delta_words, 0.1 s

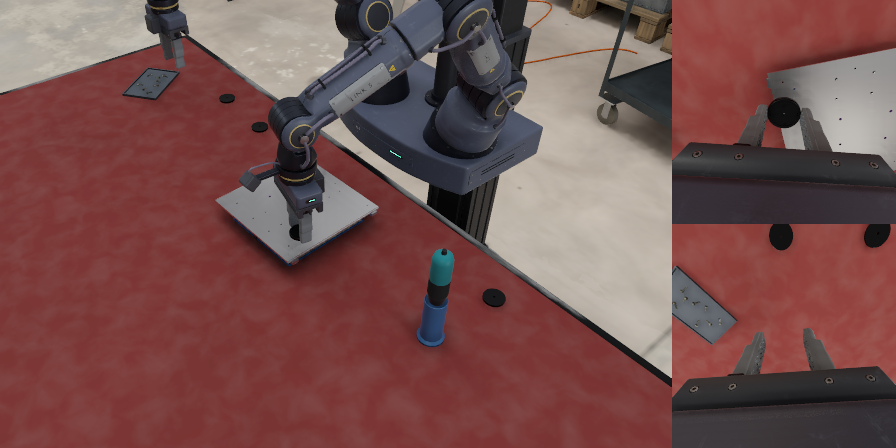R -381 715 1381, 1 100 0, 64 0 -77, 46. L -63 780 858, 1 100 1, -44 0 90, 40. Base. Camera 872, 0 67 74, 100 0 0

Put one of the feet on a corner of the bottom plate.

R right 0 L left 19 down 18 away 5 cw 4 close 39 B500500500
